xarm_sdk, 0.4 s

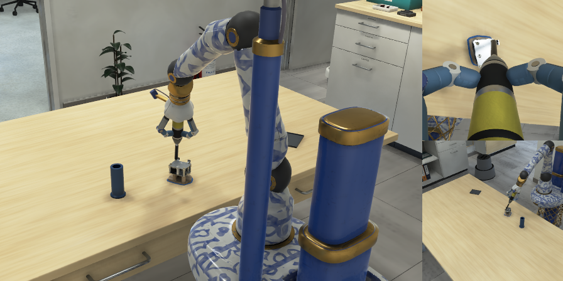R 495 -35 185, 35 -20 -91, -17 -97 15, 29, tips 0 -22 132, 23 11 132, -17 11 132. Base. Camera -744 821 884, 70 -56 -43, -61 -79 3
arm.set_servo_cartesian([495.2, -35.2, 185.4, 170.7, -22.2, -6.6])
arm.set_gripper_position(173)
arm.move_thumb(0.0, -22.0, 132.0)
arm.move_index(22.9, 10.5, 131.5)
arm.move_middle(-17.0, 10.7, 131.6)
base.move(0.0, 0.0, 0.0)

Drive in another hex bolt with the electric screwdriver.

arm.set_servo_cartesian([519.3, -40.9, 202.2, 175.9, -9.4, -8.1])
arm.set_gripper_position(84)
arm.move_thumb(0.0, -6.9, 122.6)
arm.move_index(2.8, -0.5, 117.5)
arm.move_middle(2.7, 0.5, 116.5)
base.move(0.0, 0.1, 0.0)
